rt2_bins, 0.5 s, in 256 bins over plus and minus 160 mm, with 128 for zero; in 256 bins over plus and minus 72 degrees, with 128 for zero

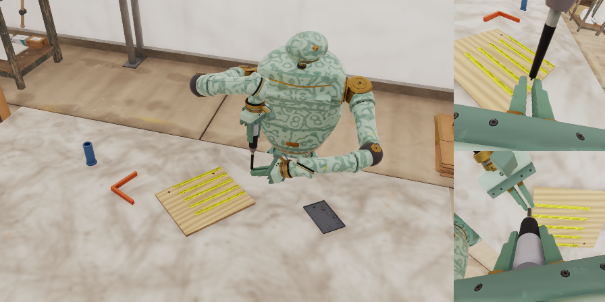R 537 -129 291, 0 0 -100, 89 -46 0, 30. L 541 -117 128, -17 -90 -41, -98 19 -1, 9. Base. Camera 1832 58 1240, -77 -17 -61, -22 98 0

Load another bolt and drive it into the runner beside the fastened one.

0 128 128 128 128 128 128 207 128 129 128 128 128 128 234 128 128 128
